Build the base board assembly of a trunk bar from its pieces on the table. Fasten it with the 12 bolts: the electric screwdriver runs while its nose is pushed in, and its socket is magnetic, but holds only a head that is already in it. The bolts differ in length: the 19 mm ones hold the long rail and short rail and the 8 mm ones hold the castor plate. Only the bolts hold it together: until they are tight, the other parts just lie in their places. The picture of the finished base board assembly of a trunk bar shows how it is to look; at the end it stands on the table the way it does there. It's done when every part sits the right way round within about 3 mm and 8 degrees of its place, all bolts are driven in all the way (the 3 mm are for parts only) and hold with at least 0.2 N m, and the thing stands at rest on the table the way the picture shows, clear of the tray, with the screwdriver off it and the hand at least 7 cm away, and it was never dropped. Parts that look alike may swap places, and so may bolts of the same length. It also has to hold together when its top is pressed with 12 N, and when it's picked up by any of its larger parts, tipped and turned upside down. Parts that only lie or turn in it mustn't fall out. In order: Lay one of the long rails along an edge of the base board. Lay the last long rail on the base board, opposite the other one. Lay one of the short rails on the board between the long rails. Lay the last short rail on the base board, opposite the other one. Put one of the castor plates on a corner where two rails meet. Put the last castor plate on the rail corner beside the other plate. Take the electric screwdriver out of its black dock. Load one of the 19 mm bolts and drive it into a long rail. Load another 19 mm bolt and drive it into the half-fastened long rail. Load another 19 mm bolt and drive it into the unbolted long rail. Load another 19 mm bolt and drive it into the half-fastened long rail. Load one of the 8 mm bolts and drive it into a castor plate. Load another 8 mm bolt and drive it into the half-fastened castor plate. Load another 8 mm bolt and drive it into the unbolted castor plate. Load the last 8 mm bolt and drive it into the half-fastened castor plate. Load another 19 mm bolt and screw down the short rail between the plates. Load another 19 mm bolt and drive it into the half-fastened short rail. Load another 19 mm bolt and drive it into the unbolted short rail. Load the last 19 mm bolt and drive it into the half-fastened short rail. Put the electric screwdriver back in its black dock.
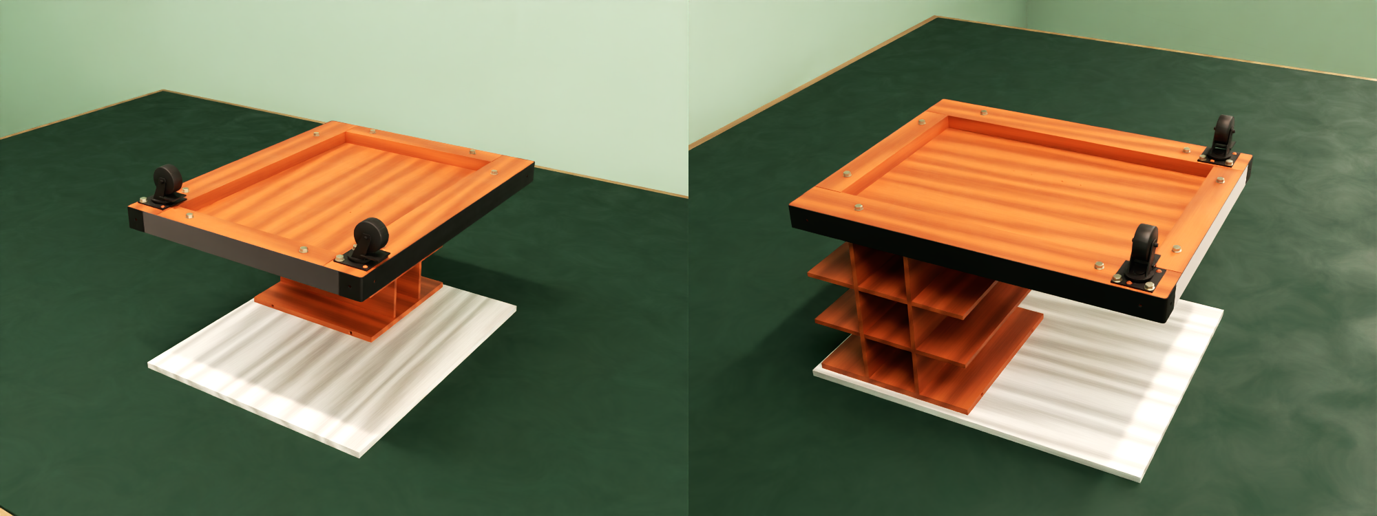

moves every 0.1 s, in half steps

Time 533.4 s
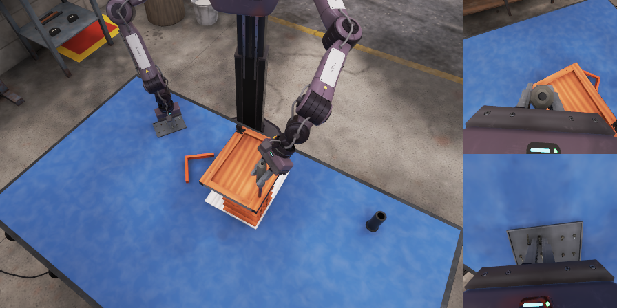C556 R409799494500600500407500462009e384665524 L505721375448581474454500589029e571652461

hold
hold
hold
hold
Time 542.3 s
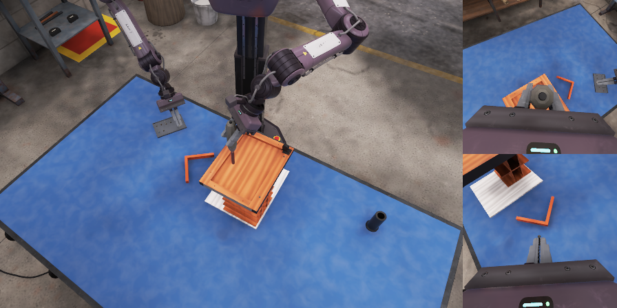C556 R428765467530577443410504457002e373653542 L480700400446581478460499592029e576650461

R548466439453496477500e516536480 L433492570500506500500
R548470439454498478500 L433496570500506500500
R548474439454498478500 L433502570500508500500
R547476441452500479500 L432504572500508500500
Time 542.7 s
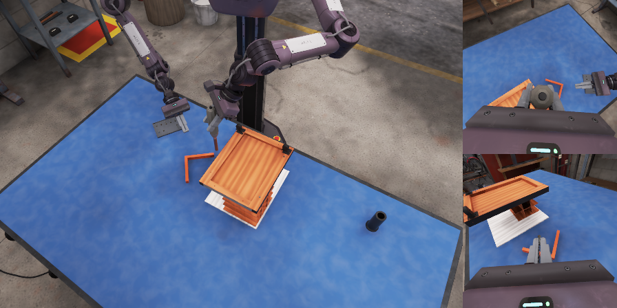C556 R437759453542547422411503454002e377662538 L465700415446582480465499594029e570653460

R546478445454500480500 L435508570500506500500
R545480449454500480500 L436512568499506502500e459510498
R539484453462500482500 L439512563499506502500
R534488462469500486500 L447512557
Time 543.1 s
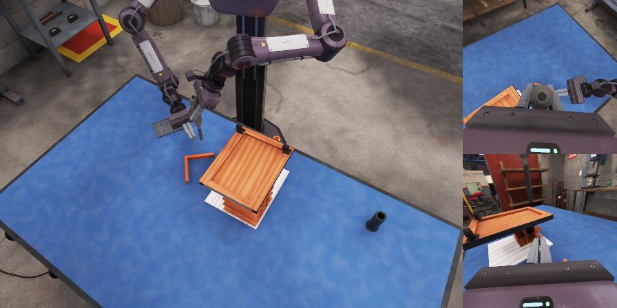C556 R446755442547515413412501453002e390678533 L450703429444581482469500595029e561656460

R529492467480500492500 L464518543500504500500
R523496471491500495500 L481524528
R516498475 L494526513
R511500484 L500526506
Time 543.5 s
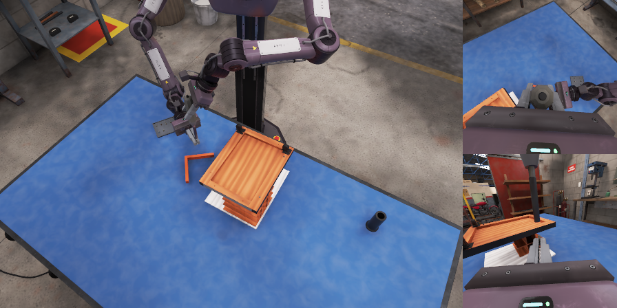C556 R450755436547507412412501453002e399685530 L446709434444581483470500596029e557659461

R507500492 L503518503
R505500497 L504508501
hold
L503498503
hold
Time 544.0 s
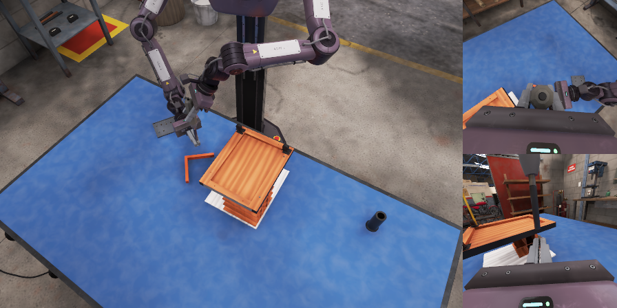C556 R450755435547507412412501453002e399685529 L446711434444581483470500596029e557661462

hold
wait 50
L501500502
L501506502
L501512502
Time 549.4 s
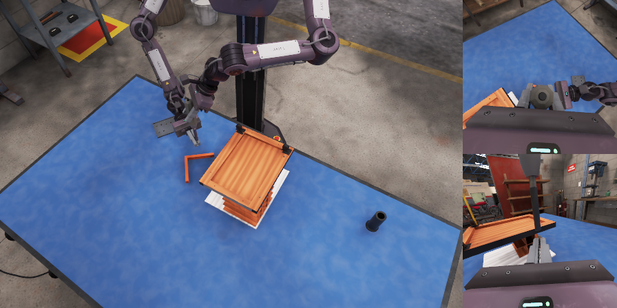C556 R450755435547507412412501453002e399685529 L445712434444581483470500596029e557661462

L501510502
R504496501 L501506502
L501502502
L503500503
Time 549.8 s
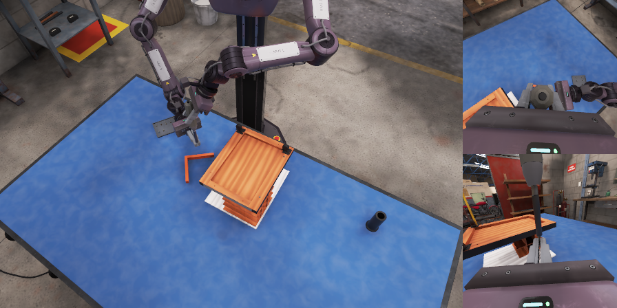C556 R450755434547507412412501453002e399685529 L445714434444581483470499596029e557662462

R501498502
L503498503
L503500503
hold
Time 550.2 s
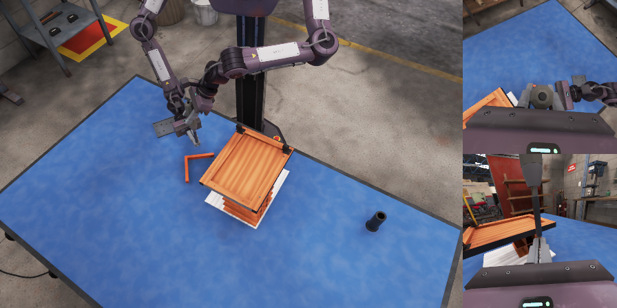C556 R450755435547507412412501453002e399685529 L445715434444581483470500596029e557662462

hold
L504500501
hold
hold
L503498503
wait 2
R502496501498500499500
hold
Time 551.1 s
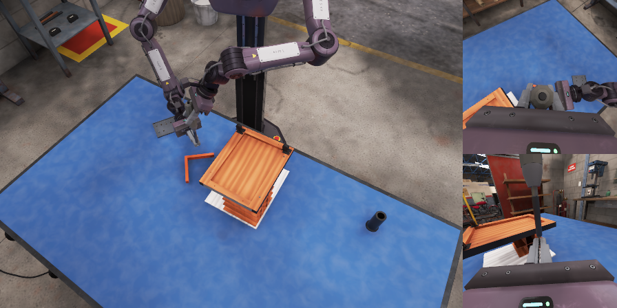C556 R450755434547507412412501453002e399685529 L445715434444581483470500596029e557662462

hold
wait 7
L503502503
L503506503
L503510503
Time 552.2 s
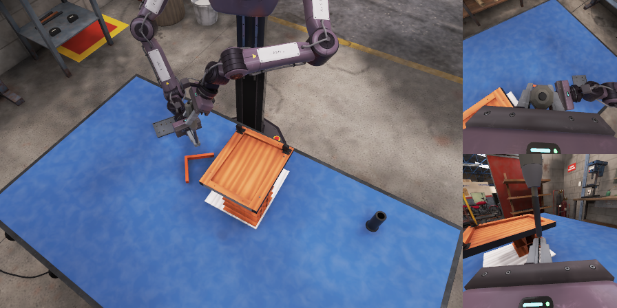C556 R450755435547508412412501453003e400685529 L445716434444581483470500596029e557663462

L503510503
L501508502
L501506502
L503506503
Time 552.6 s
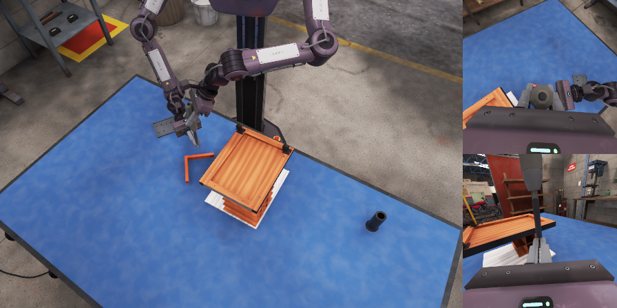C556 R450756434547508412412501453002e400685529 L445717433445581483470500596029e557663463

hold
L503504503
hold
hold
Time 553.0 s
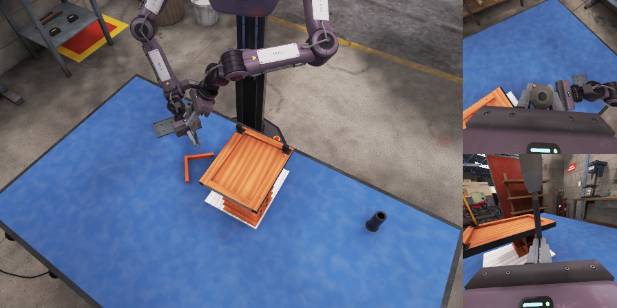C556 R450755434547507412412501453003e400685529 L445717433444581483470500596029e557663463

hold
hold
hold
L503500503
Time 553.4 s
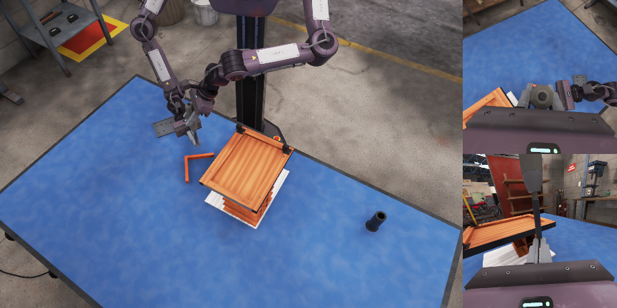C556 R450755434547507412412501453003e400685529 L445717433444581483470500596029e557663463

L503498503
L501496502
L501494502
hold
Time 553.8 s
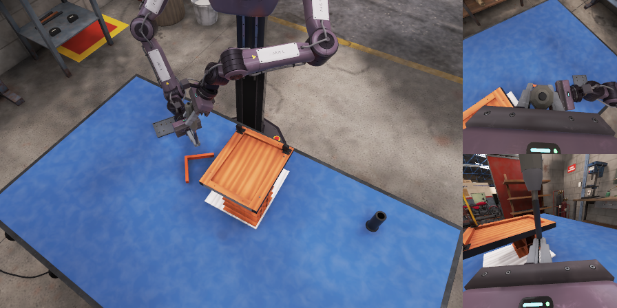C556 R450755434547507412412501453002e400685529 L445716433444581483470500596029e557663463

hold
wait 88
R503498503499500502514
R503498503499500502507
hold
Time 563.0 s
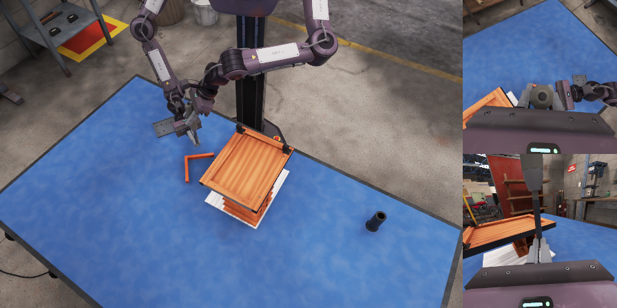C556 R450755435547507412412500453002e400685529 L445716434445582483470500596029e557663463

hold
R501498502
R497498510500500500497
R492498520502500501500
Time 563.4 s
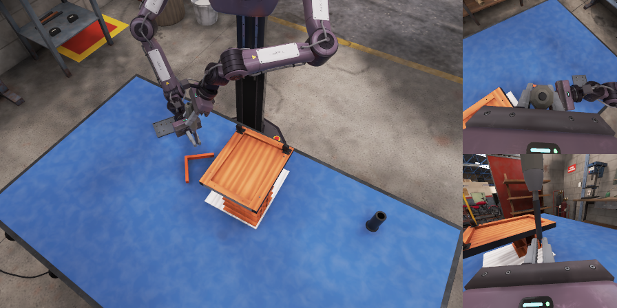C556 R450755435547507412412500453009e399685530 L445716434444581484471499596029e557663463

R482502538509500505500
R474504553518500510500
R467510567531502516497
R464518579544502522500
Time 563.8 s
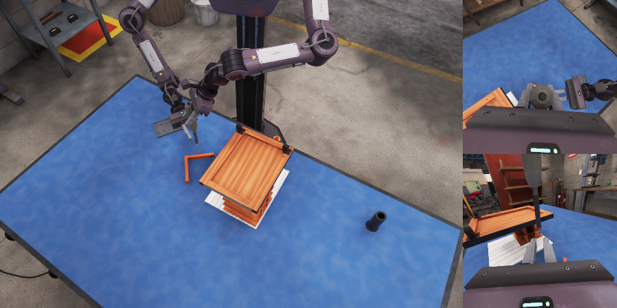C556 R444757446545523414411501454013e388676534 L445716434444581483470499596029e557663463

R462522585549502525500
R463524587551500526500
R465526590551500526497 L506486500
R463528589549502525500 L508474494
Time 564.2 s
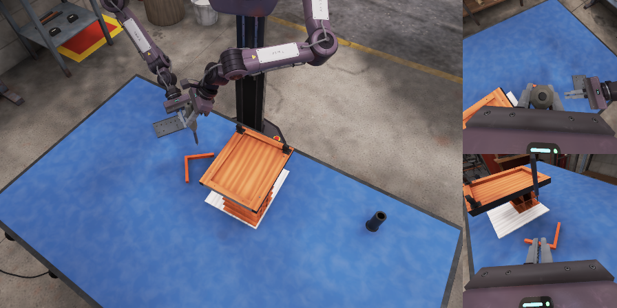C556 R435762465536561429411501455004e375659542 L445716433444581483470499596029e557663462

R461534588549502523504 L515460477
R461538587549500523500e487466502 L523452457
R462540585549500525500 L533450439e509464484
R462542585547502525500 L540454431498500501500
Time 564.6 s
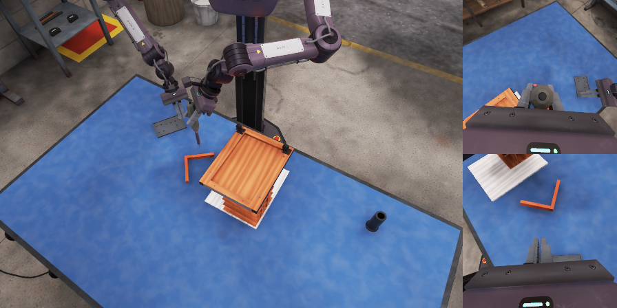C556 R427770484522587456410501456006e372651545 L449707425444581483471499596029e559657460

R462544585547502523500 L542464423
R465544581546502522500 L544482423
R467546576544502522500 L540500431
R470546566538502520500 L532516443
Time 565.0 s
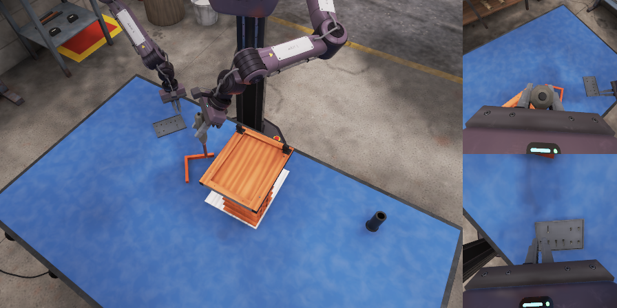C556 R419780502506599488409501458006e373653540 L458703408444581483471500596029e560652458

R480548544525502514500 L521532467
R491548524512500508500 L510542488
R498540512505500504500 L504534501
R501530504 L503520503
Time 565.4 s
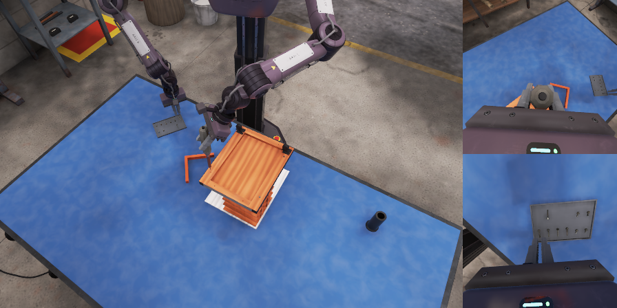C556 R416790508500600500409500458006e377659534 L460711403444581483471500596029e560655459

R502518501 L503508503500498500500
R501510502 L505504504
hold
R502500501
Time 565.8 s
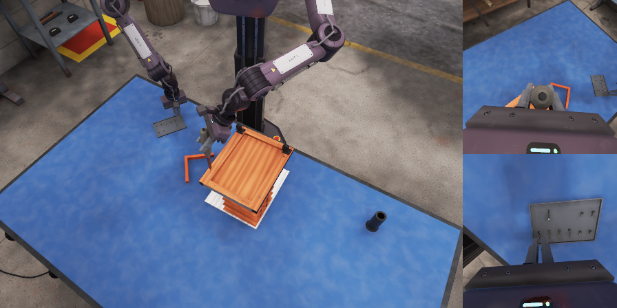C556 R415793508500600500409500458006e378661533 L460713403444581482470500595029e559656459

hold
hold
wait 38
L503498503
L501506502
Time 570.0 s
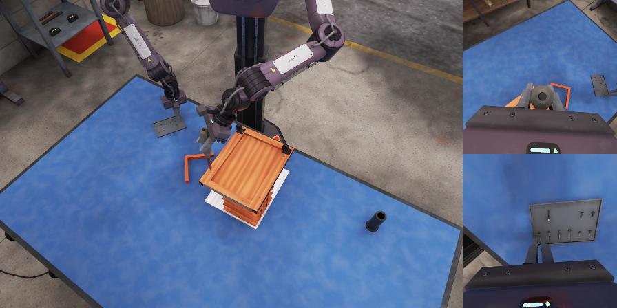C556 R416793508500600500409500458006e378661533 L460713403444581482470500595029e559656459

L501512502
L503508503
L503504503
L503502503
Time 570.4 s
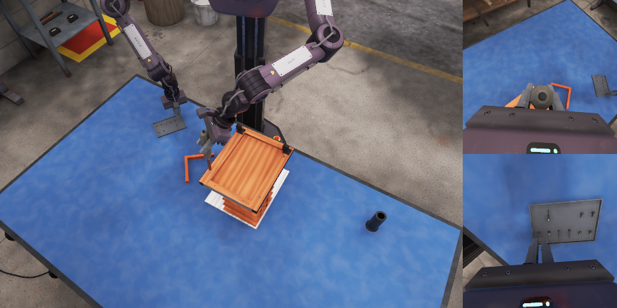C556 R416793508500600500409500458006e378661533 L460716403444581482470500595029e559657460

L503502503
L505500506
hold
L503498505
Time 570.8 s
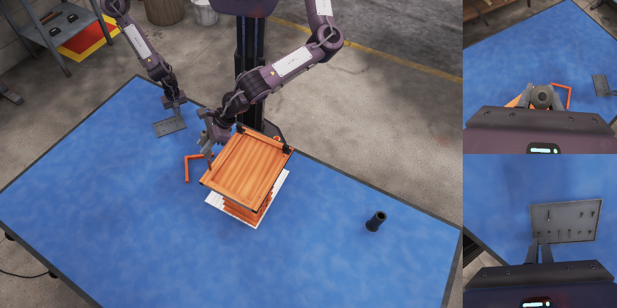C556 R416793508500600500409500458006e378661533 L460716403444581482470500595029e559657460

L501498504
L499496502
L501496498
L505496497
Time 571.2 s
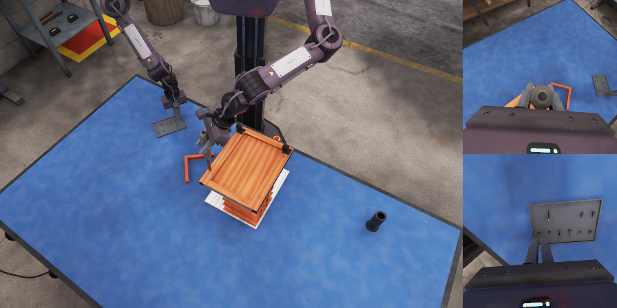C556 R416793508500600500409500458006e378661533 L459717402444581482470500595029e558657460

L508496500
L510496503
L507496506
L503498505
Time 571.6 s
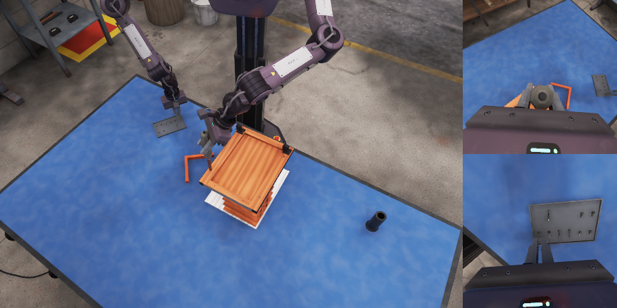C556 R416793508500600500409500458006e378661533 L460717403444581482470500595029e559657460

hold
L501498502
hold
hold
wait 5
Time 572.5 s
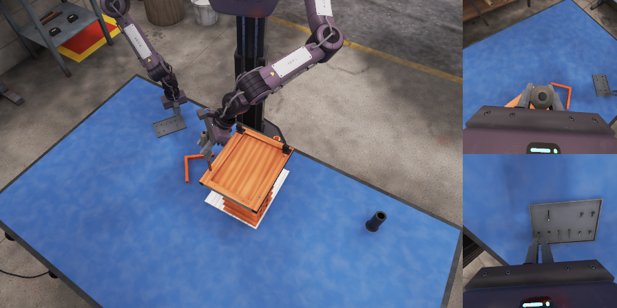C556 R416793508500600500409500458006e378661533 L460717403444581482470500595029e559657460

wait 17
L503498503
L503506503
L503512503
L503512503
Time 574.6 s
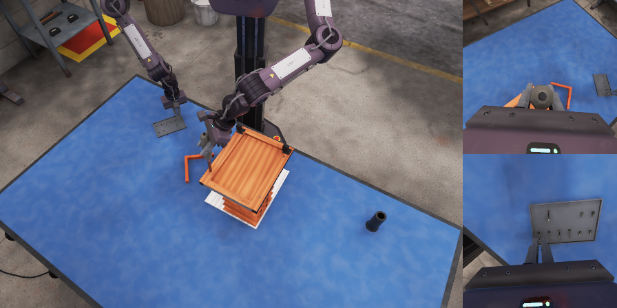C556 R416793508500600500409500458006e378661533 L460719403444581482470500595029e559658460

L503508503
L503508503
L504512501
L504512501
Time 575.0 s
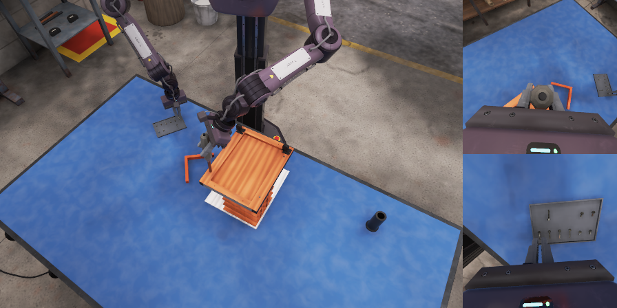C556 R416793508500600500409500458006e378661533 L460720403444581482470500595029e558658460

L504512501
L503512503
L503512503
L503510503
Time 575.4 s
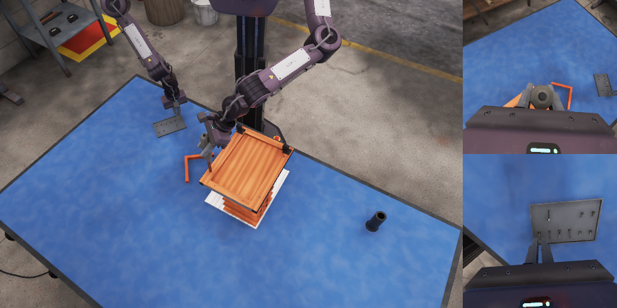C556 R416793508500600500409500458006e378662533 L460720403444581482470500595029e558658460

hold
hold
hold
hold
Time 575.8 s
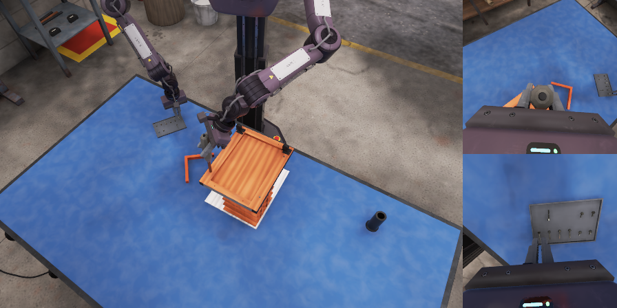C556 R416793508500600500409500458006e378662533 L460721403444581482470500595029e558658460

hold
Le492526512
hold
R502504501
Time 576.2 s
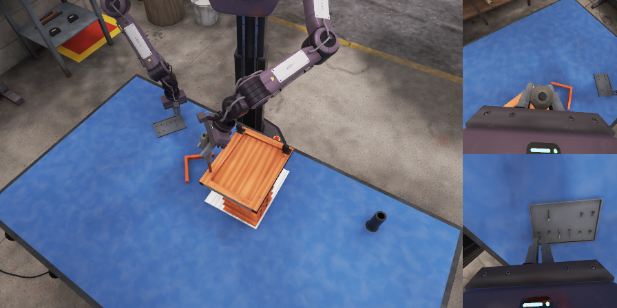C556 R416793508500600500409500458006e379661533 L460721403444581482470500595029e557661462

R502514501
R502520501
R501524502
R501518502 L503510503
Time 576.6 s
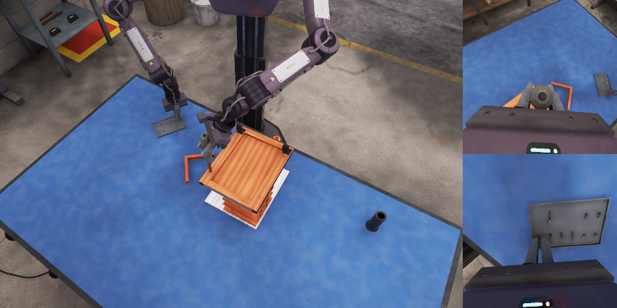C556 R416798508500600500409500458006e380664532 L460721403444581482470500595029e557661462

R502508501
R502504501 L503510503
R501502502
R501502502 L503512503
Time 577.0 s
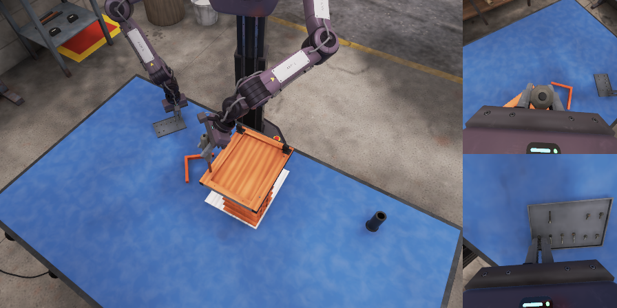C556 R416799508500600500409500458006e381665531 L460721403444581482470500595029e557661462

hold
hold
hold
hold
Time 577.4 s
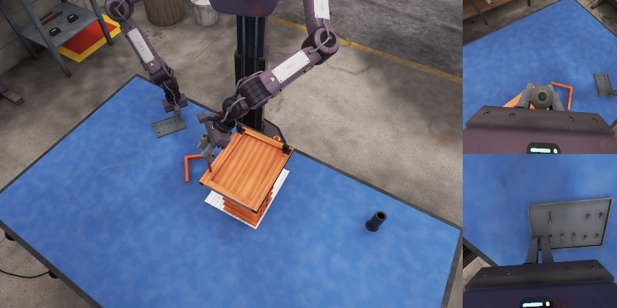C556 R416799508500600500409500458006e381665531 L460721403444581482470500595029e557661462

hold
hold
hold
hold
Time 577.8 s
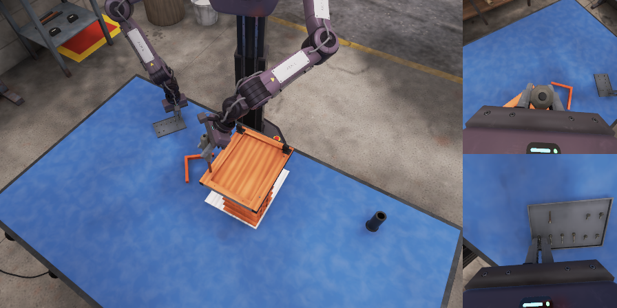C556 R416799508500600500409500458006e381665531 L460721403444581482470500595029e557661462

hold
hold
hold
L503510503
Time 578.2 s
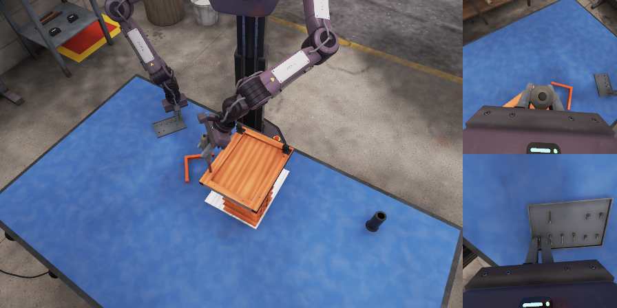C556 R416799508500600500409500458006e381665531 L460721403444581482470500595029e557661462

R501500502502500501497
hold
R501500502500500500500
R501500502500500500507 L503510503
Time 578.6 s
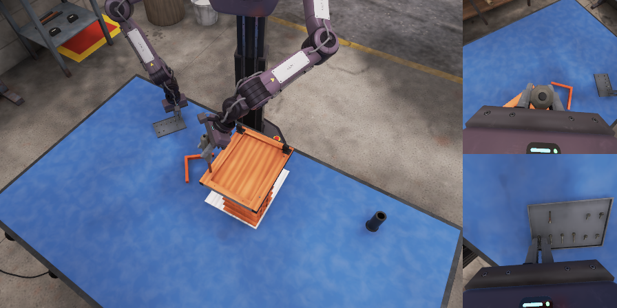C556 R416799508500600500409500459005e381665531 L460721403444581482470500595029e557661462

hold
R500500500500500500497
hold
L503510503
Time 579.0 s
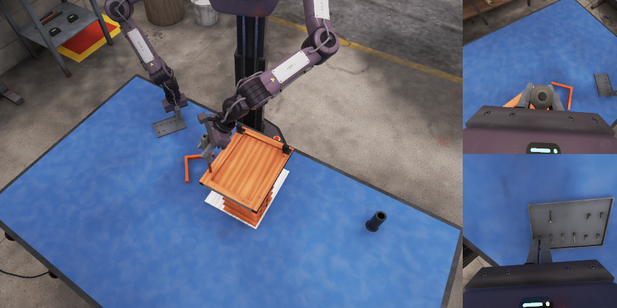C556 R416799508500600501409500458003e381665531 L460721403444581482470500595029e557662462

R500500500500500500507
R500496500
R500490500500500500507 L503510503
R502484501
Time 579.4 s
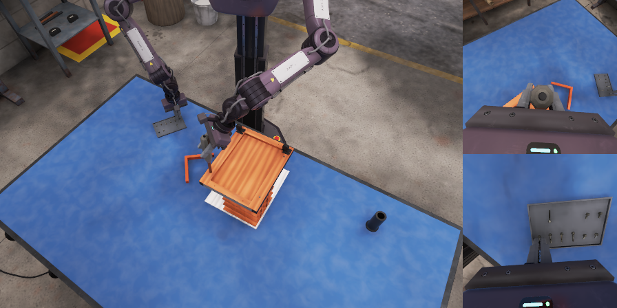C556 R415797508500600501409500458002e381665531 L460722403444581482470500595029e557662462

R502478501
R502474501500500500507e492482498 L503510503
R502476501
hold
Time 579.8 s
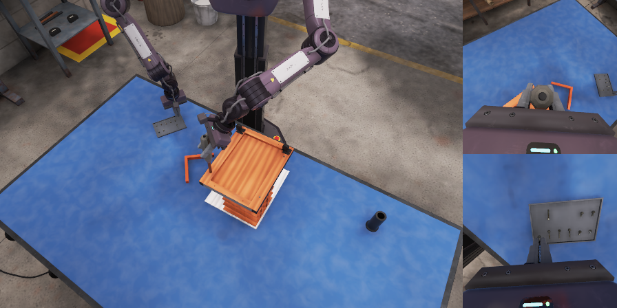C556 R415793508500600501409500458002e379661532 L460722403444581482470500595029e557661462

hold
L503510503
hold
hold
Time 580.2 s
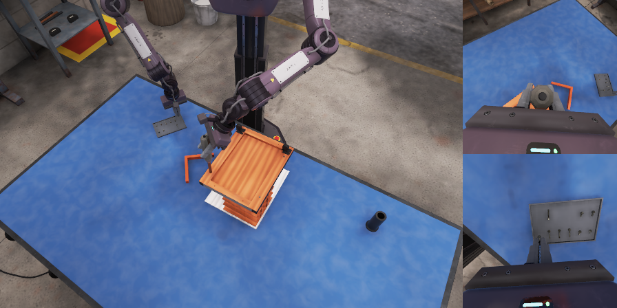C556 R415793508500600501409500458002e379661532 L460722403444581482470500595029e557662462

R502498501
hold
hold
hold
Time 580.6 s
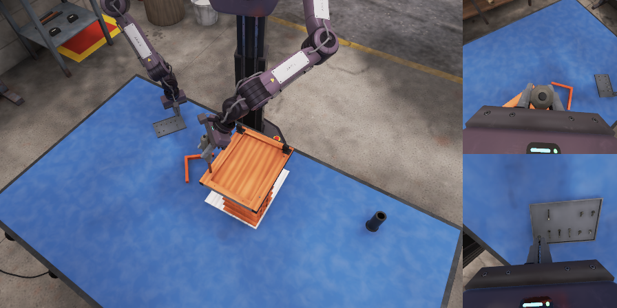C556 R416793508500600501409500458002e379661532 L460722403444581482469500595029e557662462

hold
hold
hold
L503510503
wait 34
R502490501 L504504501
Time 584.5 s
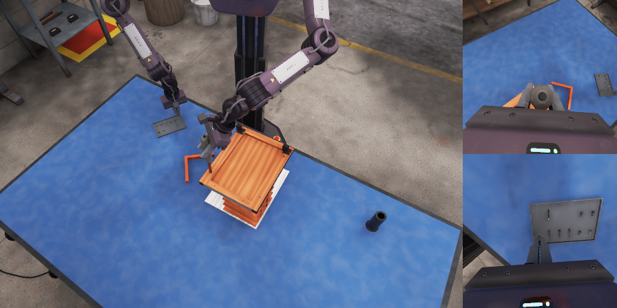C556 R415793508500600501409500458002e379661532 L460722403444581482470500595029e557662462

R502478501 L504496501
R504462495498500499500 L504480501
R508448486493500496500 L504462501
R521440465480498490500 L504442501
